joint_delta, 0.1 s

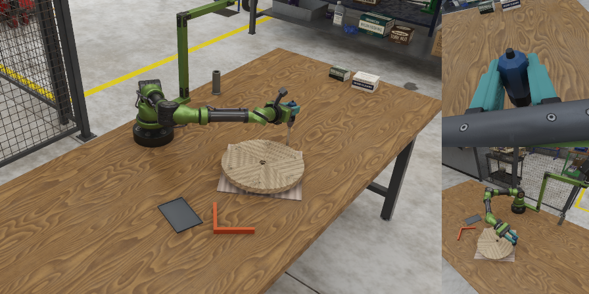R joints 35 77 84 86 -16 47 88, 482 281 205, -1 97 -26, 100 0 -1, 31. Camera 1272 -1065 1079, -53 63 -57, 76 65 2

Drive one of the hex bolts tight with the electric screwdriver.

R497483492498497503508469
